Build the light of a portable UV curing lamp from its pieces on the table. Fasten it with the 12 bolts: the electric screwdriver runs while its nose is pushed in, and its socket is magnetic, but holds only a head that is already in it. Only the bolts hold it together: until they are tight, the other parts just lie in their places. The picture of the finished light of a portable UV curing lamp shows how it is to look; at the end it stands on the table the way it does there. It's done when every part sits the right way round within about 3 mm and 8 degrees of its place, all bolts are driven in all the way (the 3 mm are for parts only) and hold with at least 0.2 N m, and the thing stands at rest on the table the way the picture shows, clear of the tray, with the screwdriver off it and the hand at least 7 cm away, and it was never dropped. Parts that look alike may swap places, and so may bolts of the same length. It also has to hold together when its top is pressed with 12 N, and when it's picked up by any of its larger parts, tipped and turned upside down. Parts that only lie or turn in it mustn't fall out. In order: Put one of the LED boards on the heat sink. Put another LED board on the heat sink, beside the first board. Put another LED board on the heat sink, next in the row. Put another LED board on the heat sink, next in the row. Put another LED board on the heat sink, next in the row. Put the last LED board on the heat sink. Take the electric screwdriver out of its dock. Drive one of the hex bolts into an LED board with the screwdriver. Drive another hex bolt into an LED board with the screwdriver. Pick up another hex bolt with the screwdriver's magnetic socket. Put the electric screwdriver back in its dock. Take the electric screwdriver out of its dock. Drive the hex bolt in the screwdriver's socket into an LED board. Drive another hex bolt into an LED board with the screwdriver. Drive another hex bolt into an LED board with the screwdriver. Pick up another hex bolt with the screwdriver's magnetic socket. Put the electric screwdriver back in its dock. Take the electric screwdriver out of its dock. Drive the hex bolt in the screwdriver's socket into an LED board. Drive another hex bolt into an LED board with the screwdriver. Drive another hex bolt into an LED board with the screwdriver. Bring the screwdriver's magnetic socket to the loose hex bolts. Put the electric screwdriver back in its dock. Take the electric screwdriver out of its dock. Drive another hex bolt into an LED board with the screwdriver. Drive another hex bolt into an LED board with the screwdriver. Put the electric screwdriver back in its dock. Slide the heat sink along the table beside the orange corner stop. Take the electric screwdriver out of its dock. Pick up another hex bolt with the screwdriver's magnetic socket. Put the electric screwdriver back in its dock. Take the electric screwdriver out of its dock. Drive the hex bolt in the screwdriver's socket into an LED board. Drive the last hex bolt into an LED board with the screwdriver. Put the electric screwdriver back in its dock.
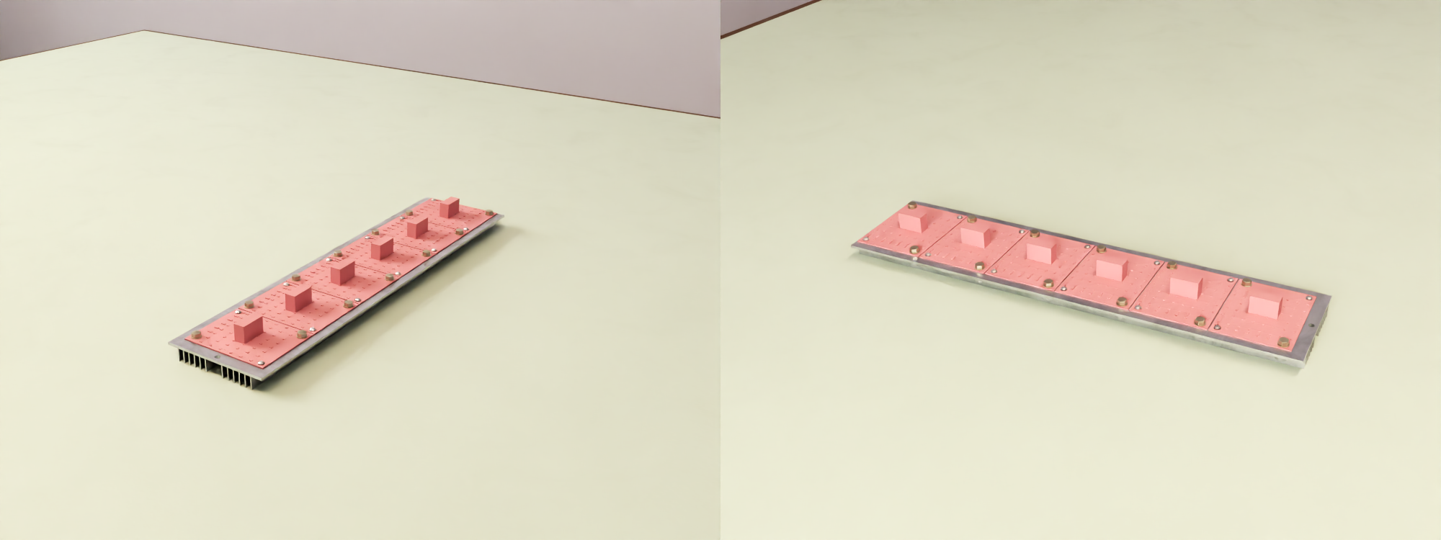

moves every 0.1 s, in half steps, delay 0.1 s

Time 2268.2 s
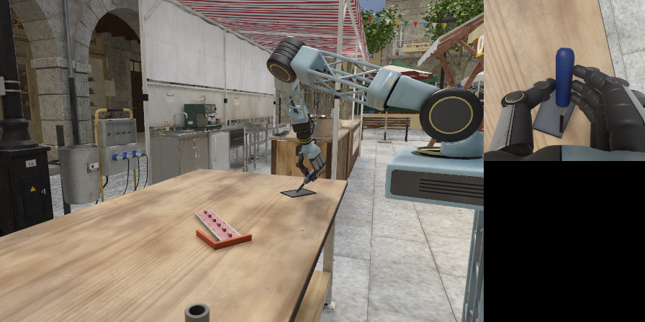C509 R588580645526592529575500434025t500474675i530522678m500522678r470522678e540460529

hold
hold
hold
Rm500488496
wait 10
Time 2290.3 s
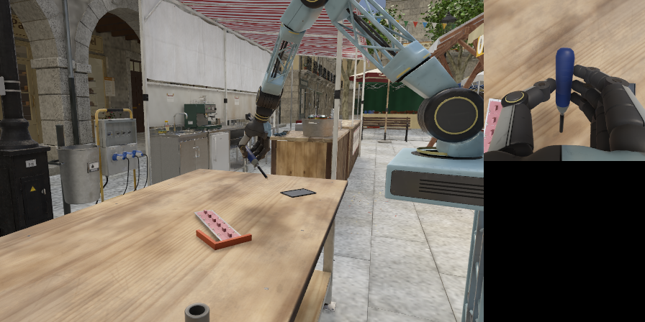C509 R508549605475587542585499552025t500474675i530522678m500522678r470522678e560411498

R424492419499456504500
R426494420499456504500
R430492418501456506500
R432488410501456506500
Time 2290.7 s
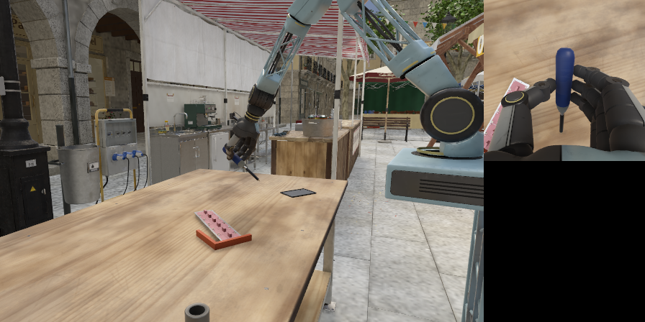C509 R491548587461586533564499577025t500474675i530522678m500522678r470522678e569405501

R440490406499454504500
R442494402498454503500
R444498399499454504500
R448498397498454506500
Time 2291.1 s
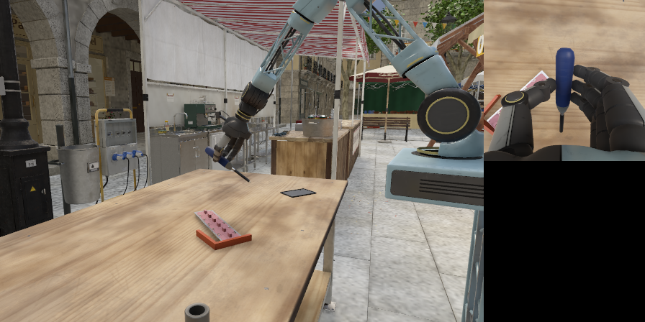C509 R477546566450585520535499594025t500474675i530522678m500522678r470522678e577403507

R454496395497454505500
R458496396497452505500e507510529
R460498397497450505500
R461498400497450505500
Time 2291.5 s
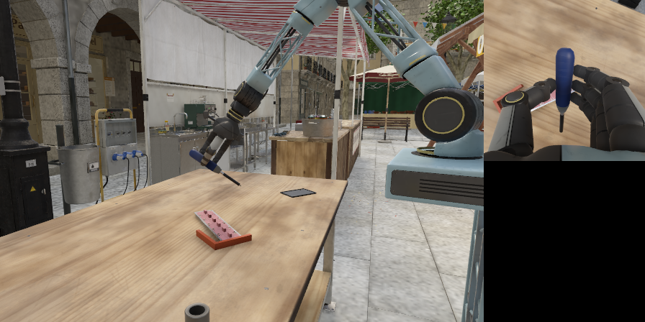C509 R467546543444583501501499600025t500474675i530522678m500522678r470522678e580404513

R465500400497450505500
R470500392497448505500
R476496391495448504500
R479494393495446504500
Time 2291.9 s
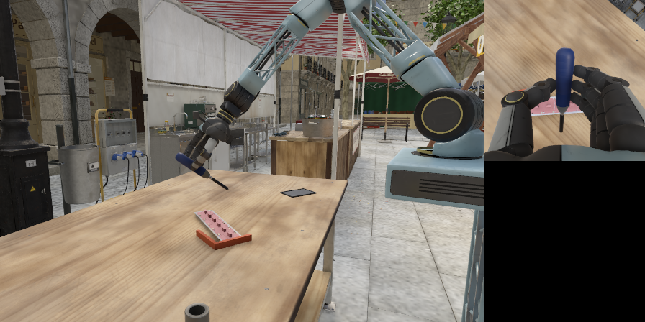C509 R459546520445581480464499593025t500474675i530522678m500522678r470522678e578408518

R481492394495446504500
R483492398493446503500
R494488400492450504500
R505488398489454505500
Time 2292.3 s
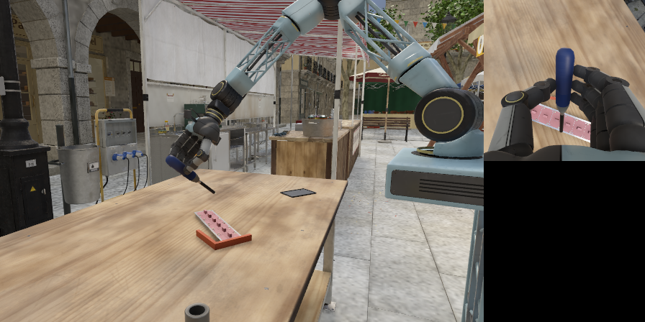C509 R455544497455579458430499572025t500474675i530522678m500522678r470522678e572413519

R518484399488462507500
R527484401485468509500
R535484403480472508500
R535480406478474507500
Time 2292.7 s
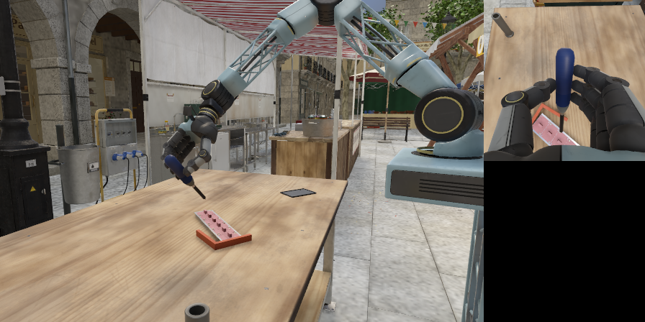C509 R458541474466573440413499548025t500474675i530522678m500522678r470522678e570416522

R534482405480474506500
R534486400480474506500
R533490402478474505500
R532490404478474505500
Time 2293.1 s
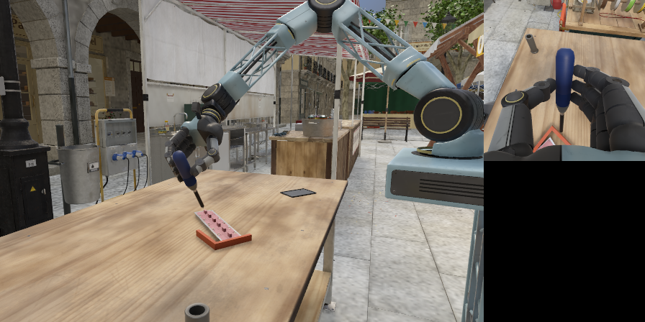C509 R465537453476562425405499531025t500474675i530522678m500522678r470522678e569421527

R528490406477474502500
R525490404477474502500
R521490406477474502500
R517492408478476500500
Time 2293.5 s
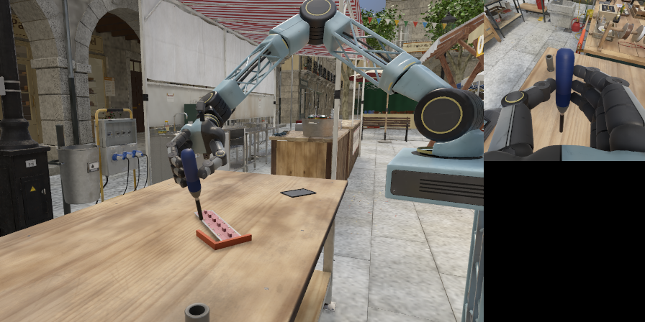C509 R472534432490548413401500512025t500474675i530522678m500522678r470522678e561430531

R516492410478476500500
R517492413479474498500
R516492414478474497500
R513496415478474497500
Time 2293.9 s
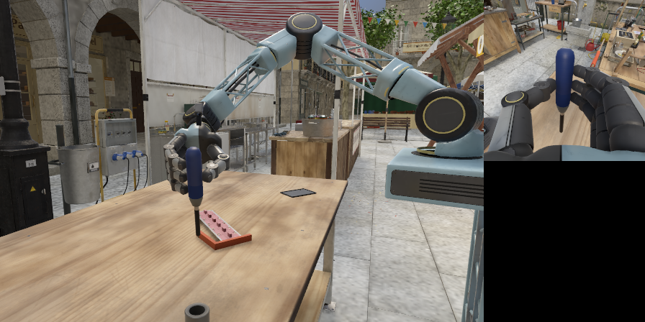C509 R476532412507534406400500493025t500474675i530522678m500522678r470522678e550442529

R508498415479476496500
R505498412480476494500
R503498411480474494500
R501502412480476494500
